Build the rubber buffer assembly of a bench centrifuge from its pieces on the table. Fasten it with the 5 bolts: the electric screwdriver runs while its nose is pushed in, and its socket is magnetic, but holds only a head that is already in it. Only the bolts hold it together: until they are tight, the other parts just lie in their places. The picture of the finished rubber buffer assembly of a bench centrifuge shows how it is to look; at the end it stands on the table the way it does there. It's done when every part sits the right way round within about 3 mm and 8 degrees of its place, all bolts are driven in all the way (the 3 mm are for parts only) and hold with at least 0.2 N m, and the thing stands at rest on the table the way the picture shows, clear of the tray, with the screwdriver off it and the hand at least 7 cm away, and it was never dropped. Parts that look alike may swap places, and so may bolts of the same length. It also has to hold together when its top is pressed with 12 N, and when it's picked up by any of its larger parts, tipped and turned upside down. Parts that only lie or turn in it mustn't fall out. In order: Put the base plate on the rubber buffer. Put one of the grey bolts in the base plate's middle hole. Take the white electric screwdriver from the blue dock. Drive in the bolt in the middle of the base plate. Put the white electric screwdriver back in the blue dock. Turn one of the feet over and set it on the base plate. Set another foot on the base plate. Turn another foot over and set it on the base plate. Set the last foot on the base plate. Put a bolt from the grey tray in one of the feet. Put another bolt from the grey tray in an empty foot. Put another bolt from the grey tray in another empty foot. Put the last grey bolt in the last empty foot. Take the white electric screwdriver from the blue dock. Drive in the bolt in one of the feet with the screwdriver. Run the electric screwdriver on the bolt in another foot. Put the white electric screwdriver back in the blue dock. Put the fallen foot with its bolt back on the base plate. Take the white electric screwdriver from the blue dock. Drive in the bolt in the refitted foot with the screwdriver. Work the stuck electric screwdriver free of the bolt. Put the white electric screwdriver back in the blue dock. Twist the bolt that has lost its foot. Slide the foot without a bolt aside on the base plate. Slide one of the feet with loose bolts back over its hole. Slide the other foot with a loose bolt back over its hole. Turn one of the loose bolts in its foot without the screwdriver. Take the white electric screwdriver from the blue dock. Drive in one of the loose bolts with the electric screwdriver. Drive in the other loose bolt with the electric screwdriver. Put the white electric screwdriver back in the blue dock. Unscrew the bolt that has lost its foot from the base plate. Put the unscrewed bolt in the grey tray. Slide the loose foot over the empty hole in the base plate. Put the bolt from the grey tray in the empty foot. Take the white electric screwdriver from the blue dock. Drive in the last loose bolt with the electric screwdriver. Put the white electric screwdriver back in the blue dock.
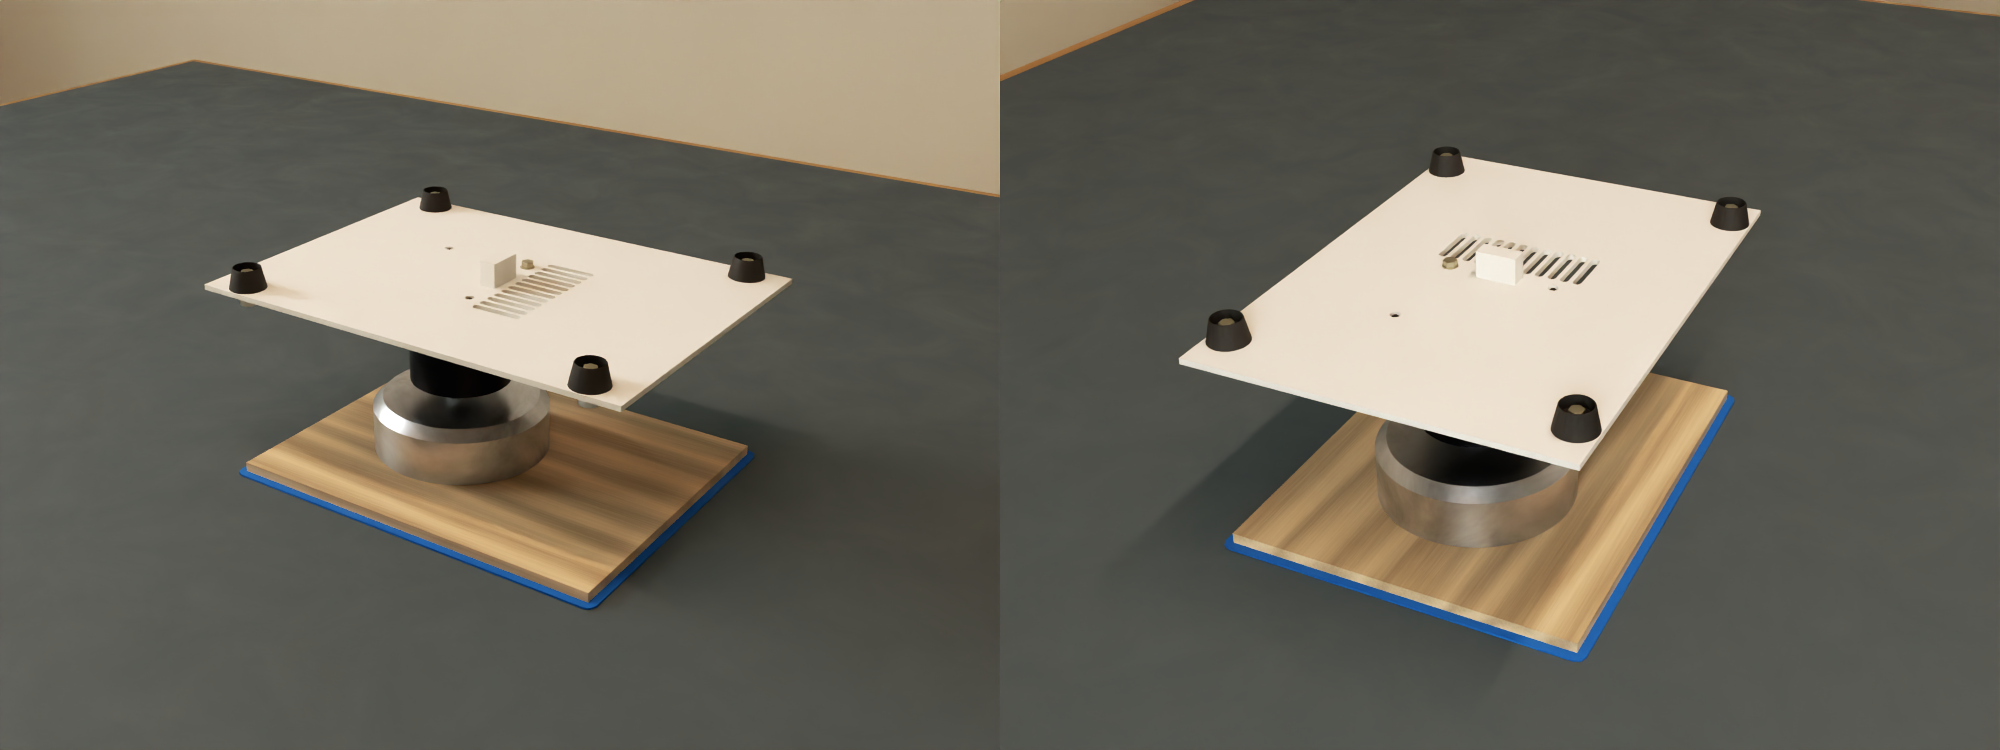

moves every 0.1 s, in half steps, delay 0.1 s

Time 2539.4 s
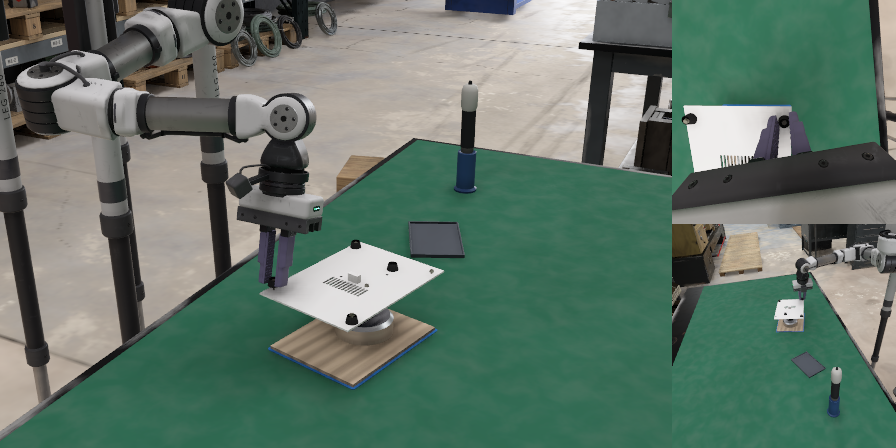C524 R474643517489597477411500545015e393585553

hold
hold
hold
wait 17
R500502500
R498504499
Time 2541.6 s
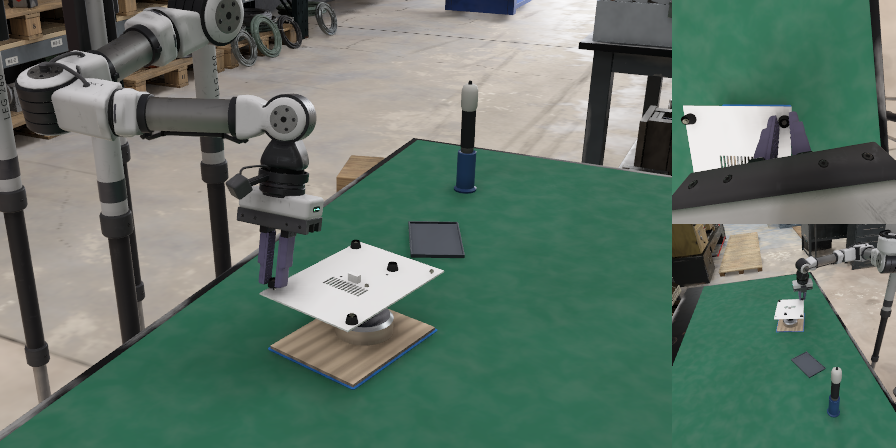C524 R474643517489597477411500545015e393585553

R497504500
R499504502
R500506500
hold
R500504497
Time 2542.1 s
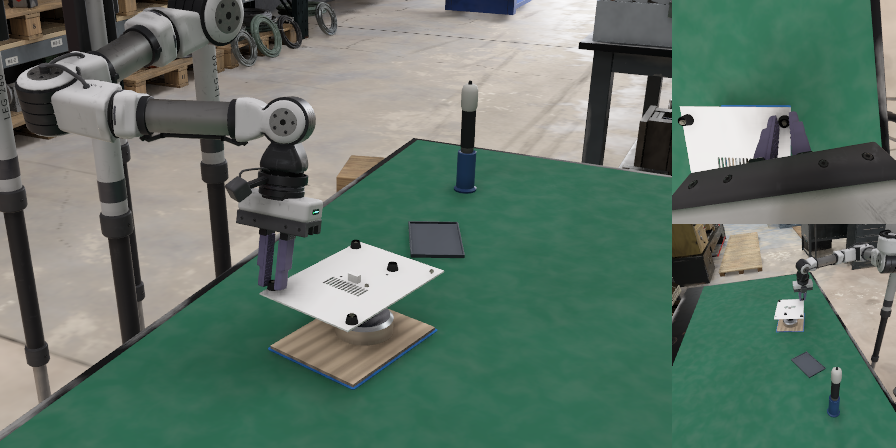C524 R473644517489597477411500545015e393586553

R500502500
hold
hold
hold
hold
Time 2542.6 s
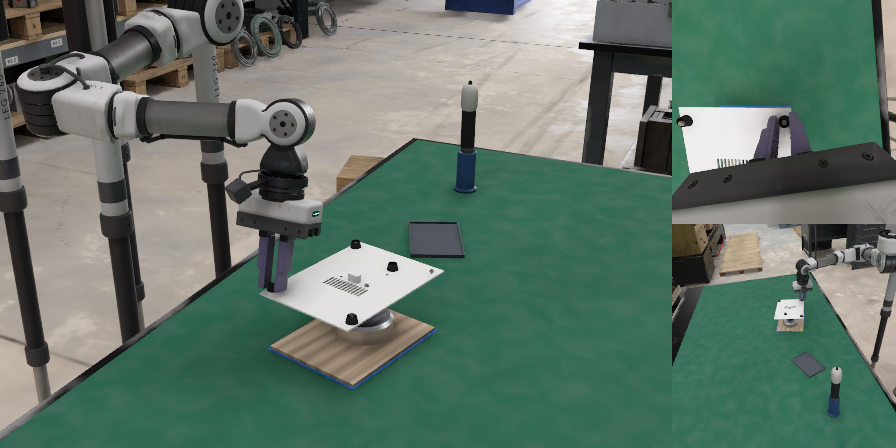C524 R473645517489597477411500545015e393586553

hold
hold
hold
hold
hold
hold
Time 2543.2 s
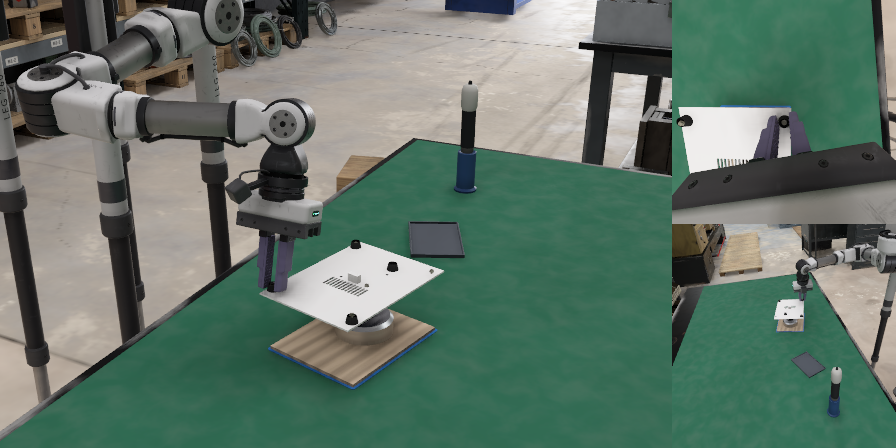C524 R473645517489597477411500545015e393586553

hold
hold
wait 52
R502500501
hold
hold
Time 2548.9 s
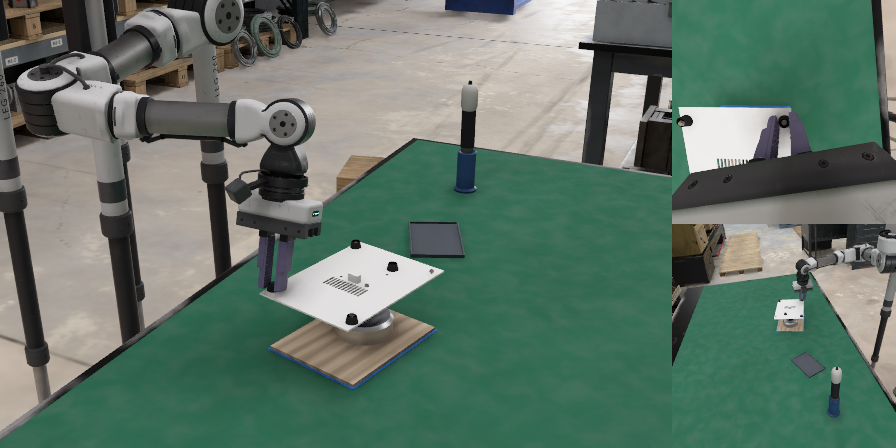C524 R474645517489597477411500545015e393586553

hold
hold
hold
hold
hold
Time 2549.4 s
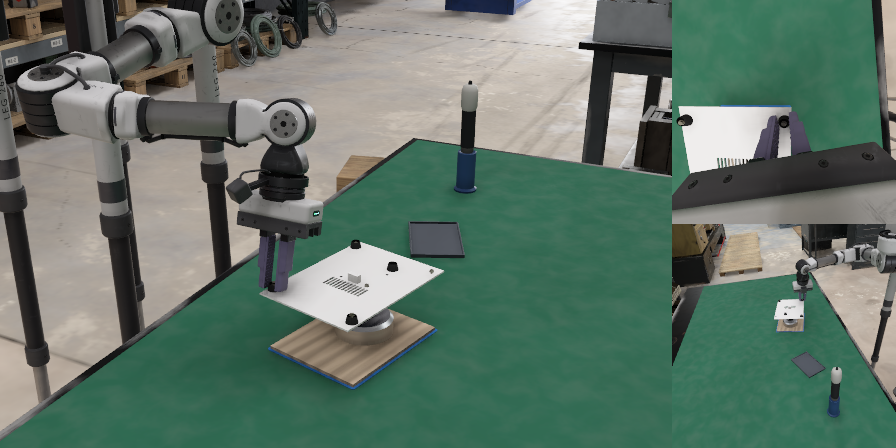C524 R474645517489597477411500545015e393586553

hold
hold
hold
hold
hold
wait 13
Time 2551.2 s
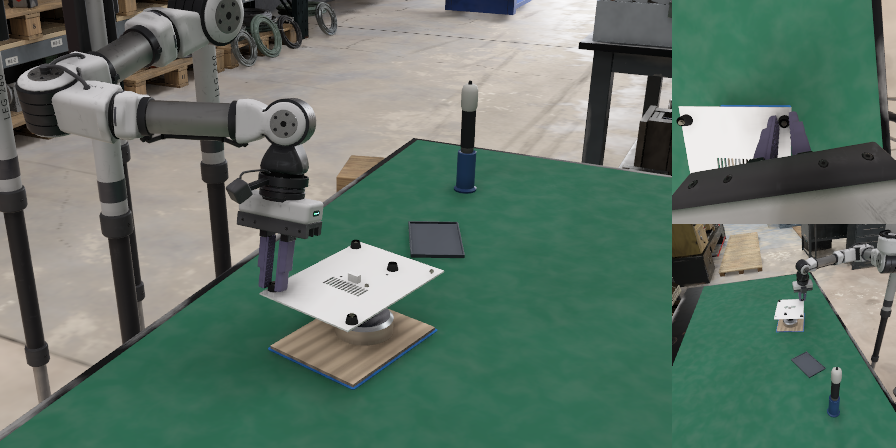C524 R474645517489597477411500545015e393586553

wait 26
R500500500500500500514
R500500500500500500511
hold
hold
hold
hold
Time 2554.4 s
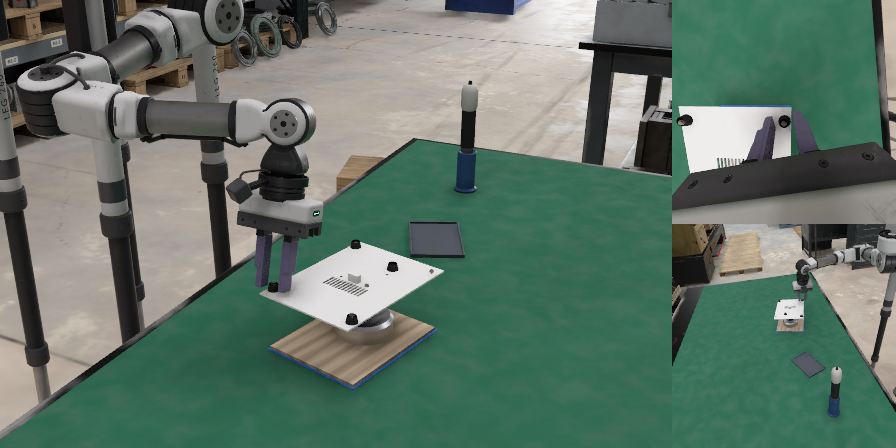C524 R474645517489597477411500545026e393586553

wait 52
R501498498
R501494498
R501490498503500500500
R503484500505500496496
R503482500513500492500
R500484503524500488500
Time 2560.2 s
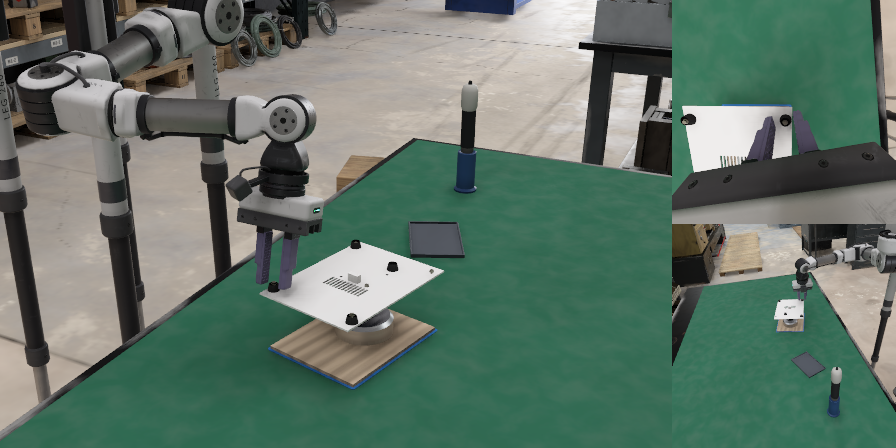C524 R474642517490597479411501545026e393585553

R499494504528500486500
R500500503528500486496
R502506501520500490500
R502508501
R500508503
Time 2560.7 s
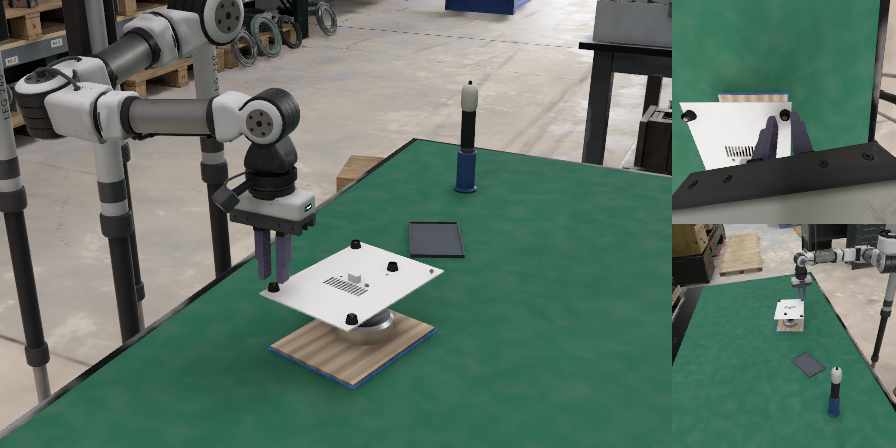C524 R474641517500600500411500545018e392588554

R499506502
hold
R498502499501500498503
hold
hold
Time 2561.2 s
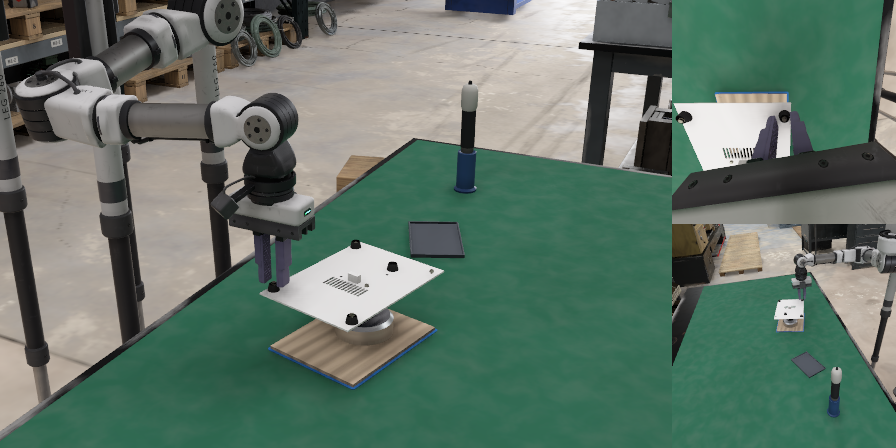C524 R474643518501600500411500545018e392589555

hold
R500500500500500500496
hold
hold
R500500500500500500497
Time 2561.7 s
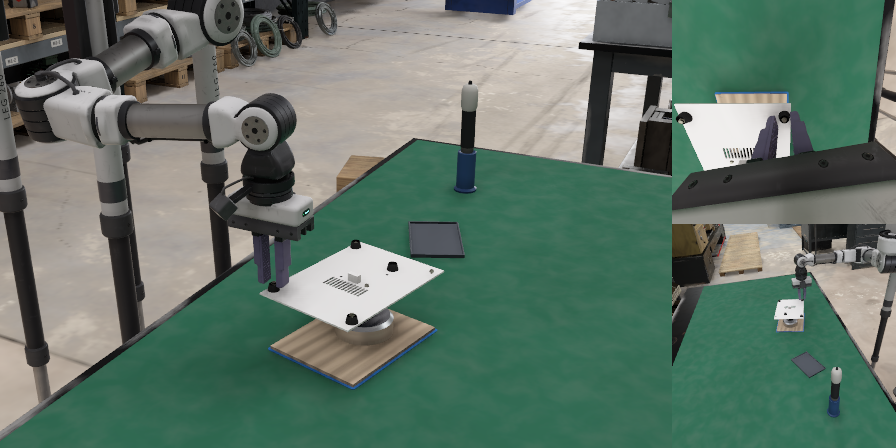C524 R474643518501600500411501545017e392589555

hold
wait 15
R500500503
hold
hold
hold
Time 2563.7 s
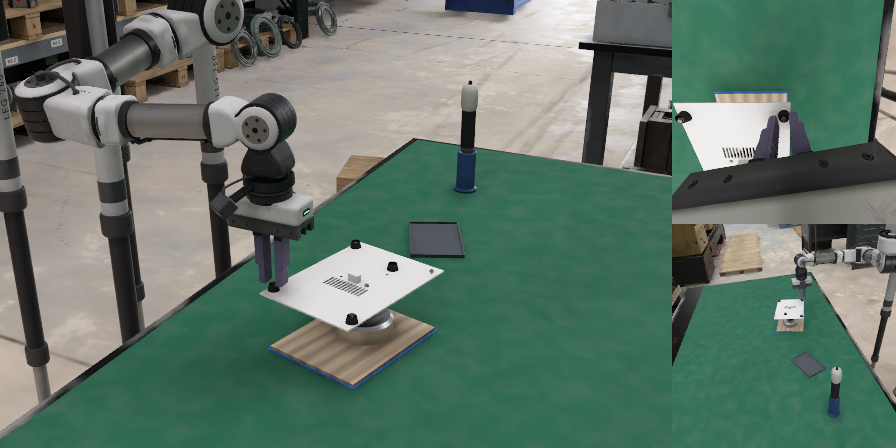C524 R474643518501600500411501545016e392589555

hold
hold
hold
hold
hold
hold
hold
hold
hold
hold
hold
hold
hold
hold
hold
hold
hold
hold
R501502498
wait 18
R498500499
hold
R498498499
hold
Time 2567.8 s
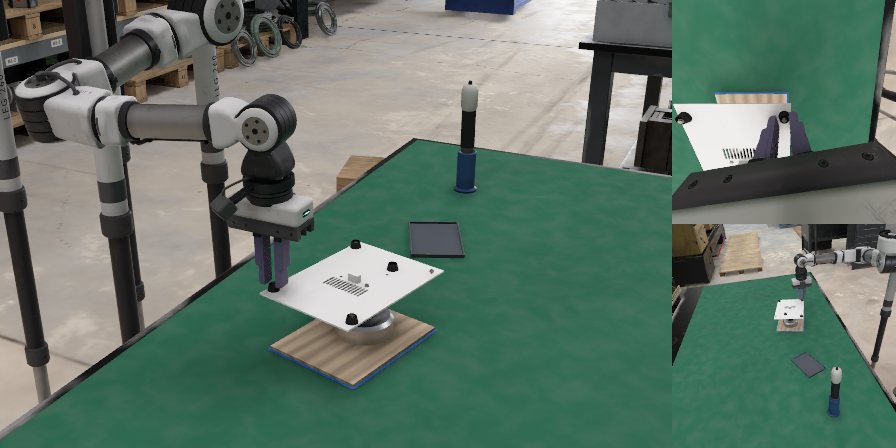C524 R474643518501600500411501545016e392589555

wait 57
R500502500
hold
hold
hold
hold
hold
hold
hold
hold
hold
hold
hold
hold
R500500500500500500497
hold
hold
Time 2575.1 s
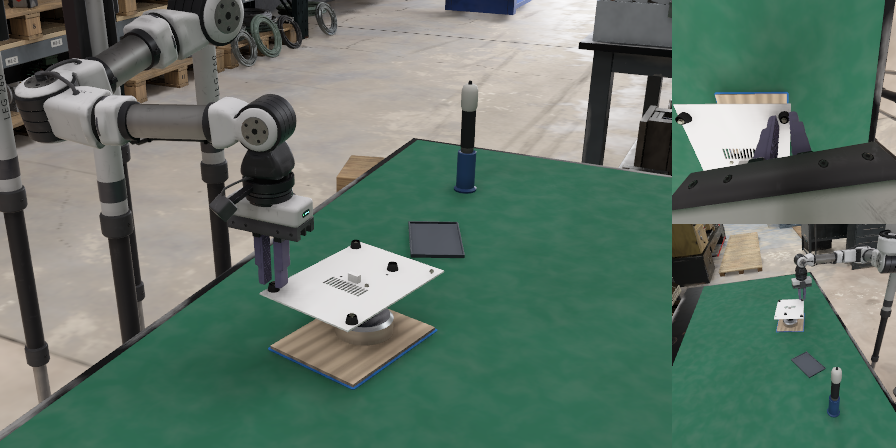C524 R474643518501600500411501545016e392589555

hold
R500500500500500500497
hold
R500500500500500500497
hold
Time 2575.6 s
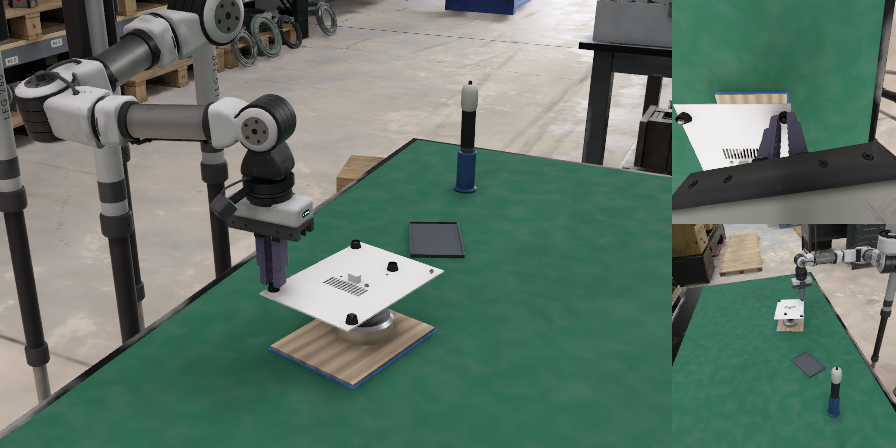C524 R474643518501600500411501545006e392589555

R500500500500500500497
hold
hold
R500500500500500500507
hold
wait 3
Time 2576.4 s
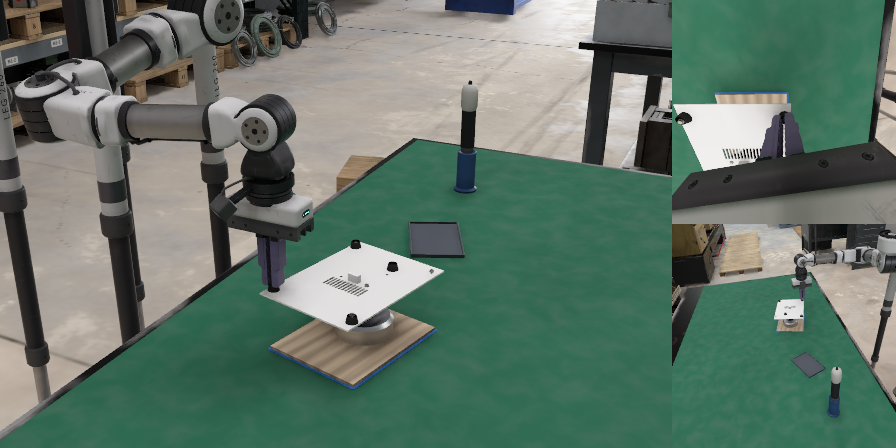C524 R474643518501600500411501545005e392589555

hold
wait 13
R500500500500506500500
R500502500500518500500
R500500500500528500500
R500500500500532500500
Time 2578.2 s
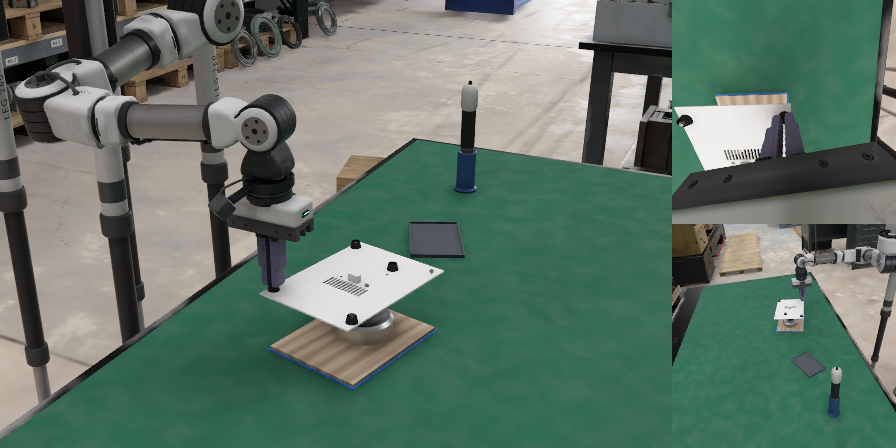C524 R474643518501600500414501552005e392589555

R500502500500534500500
R500502500500534500500
R500500500500534500500
R502500501500532500500
R502500501500532500500
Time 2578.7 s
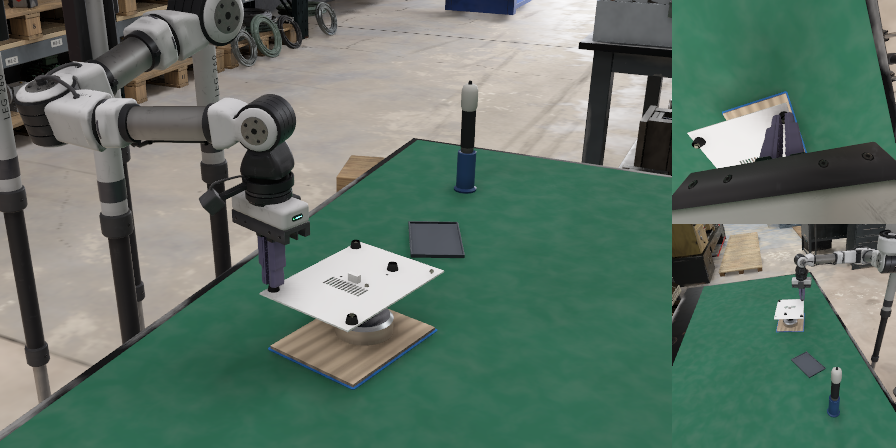C524 R474643518501600500433500574005e392591555

R502500501500532500500
R500500500500534500500
R500500500500534500500
R500500500500534500500
R500502500500532500500
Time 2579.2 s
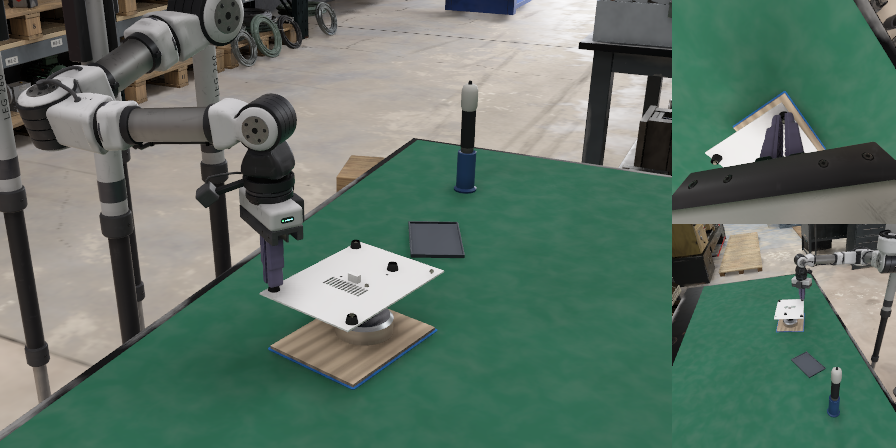C524 R474643518500600500457500590005e392592556

R500502500500532500500
R500502500500528500500
R500500500500518500500
hold
hold
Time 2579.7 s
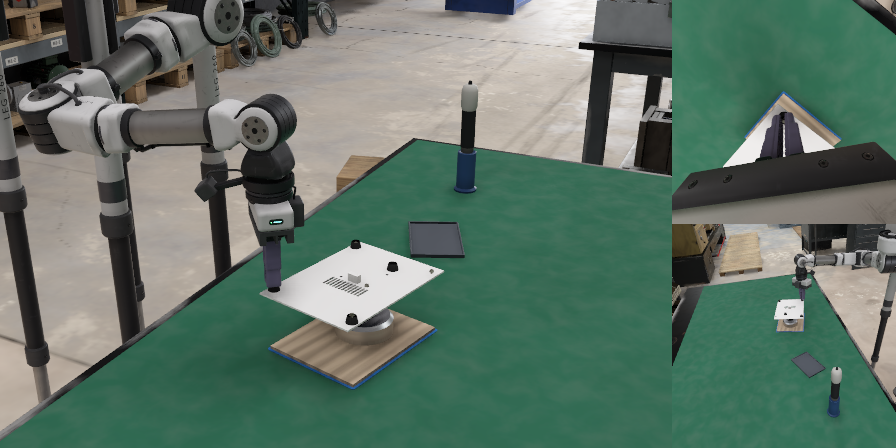C524 R474643518500600500478500598005e393594556

hold
R500500500500500500514
R500500500500500500507
hold
hold
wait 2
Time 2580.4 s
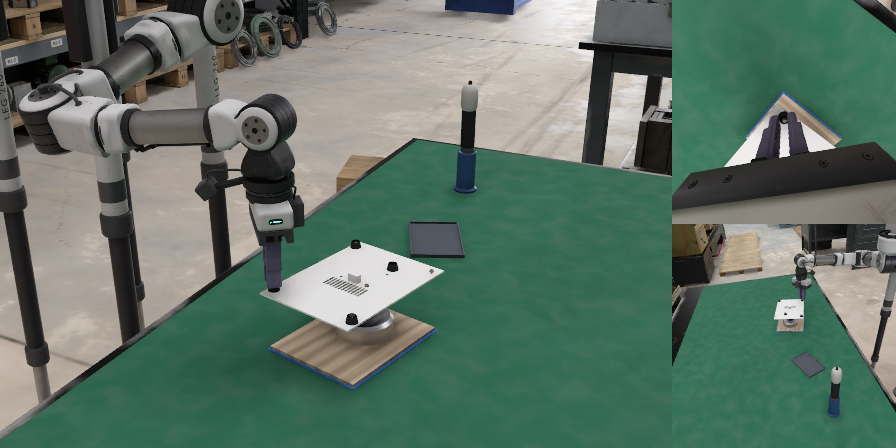C524 R474643518500600500478500598012e393594556

hold
hold
hold
hold
hold
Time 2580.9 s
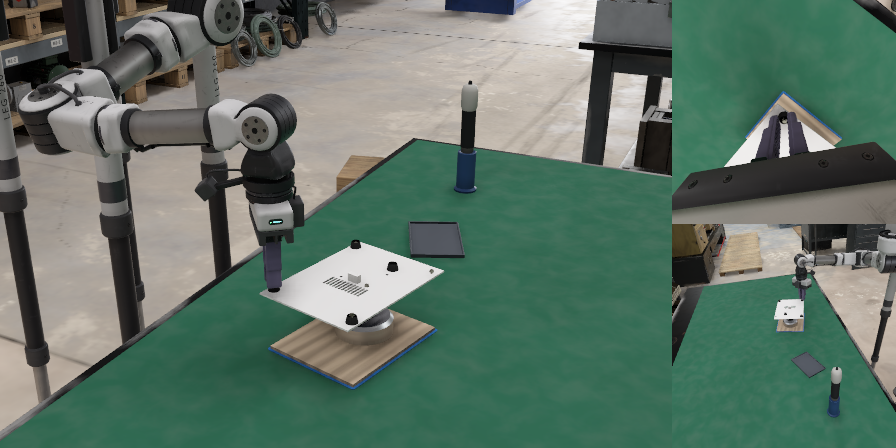C524 R474643518500600500478500598012e393594556

hold
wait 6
R500498500500484500500
R500498500500460500500
R500498500500444500500
R502500501500438500500
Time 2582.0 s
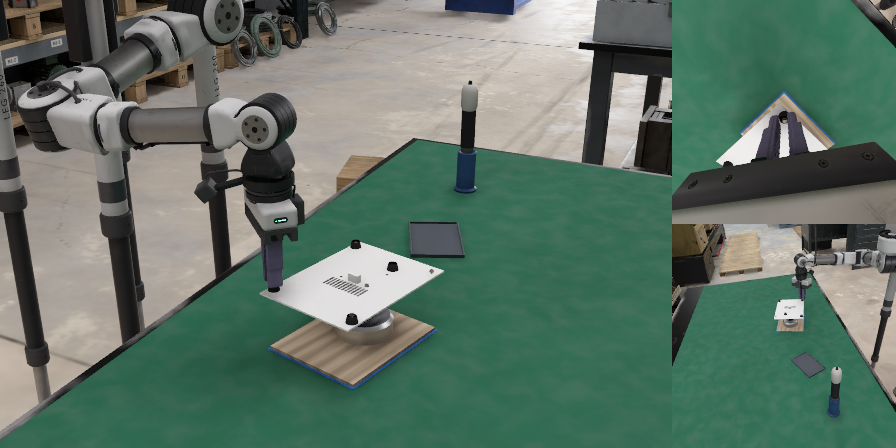C524 R474642518500600500457500590012e392592556

R502500501500438500500
R502500501500438500500
R500500500500438500500
R500500500500438500500
R500500500500440500500
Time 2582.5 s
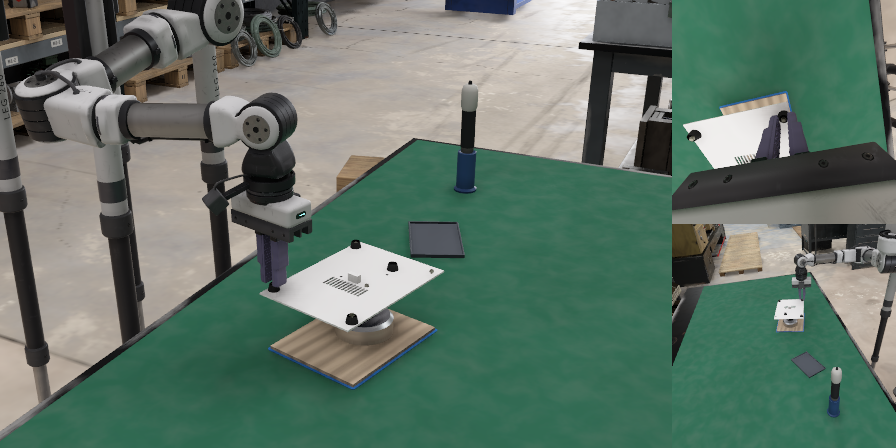C524 R474642518500600500417500555012e392588555

R500500500500440500500
R500500500500438500500
R501498498500438500500
R501500498500438500500
R500500500500440500500
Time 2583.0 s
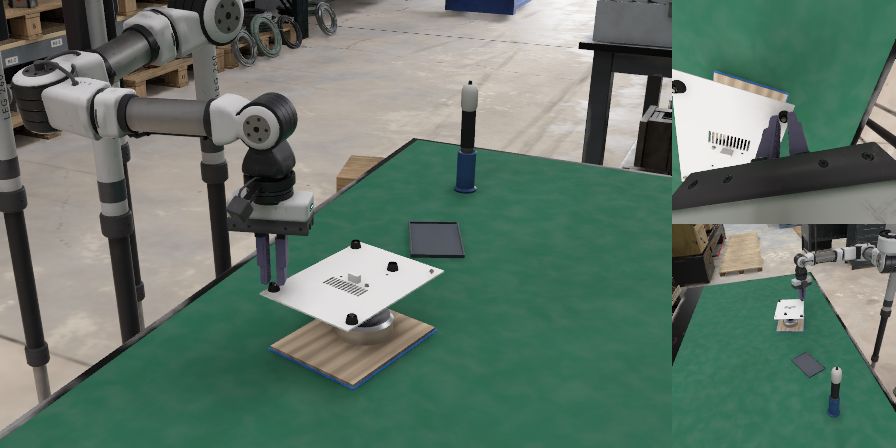C524 R474642518500600500400500505012e392584554

R500500500501440498500
R500498500501438498500
R498500499500438500500
R498500499500438500500
R500500500500440500500
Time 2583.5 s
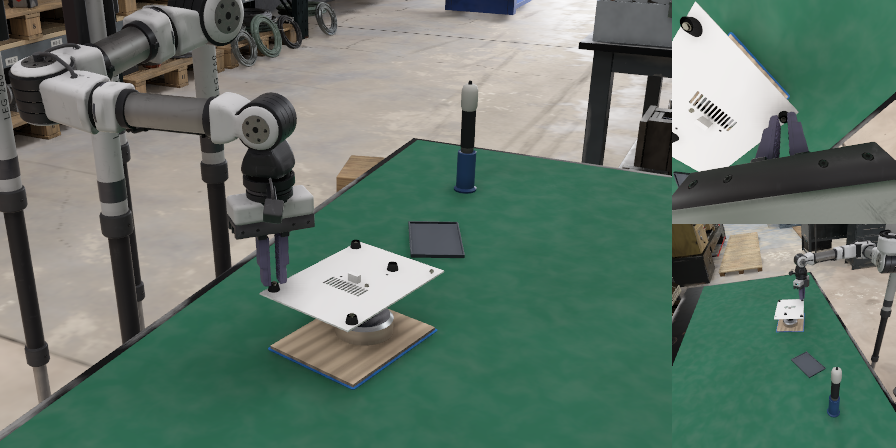C524 R474642517501600501411501454012e391581554

R500500500500440500500
R500500500500438500500
R500500500500438500500
R500500500500438500500
R499500502500438500500
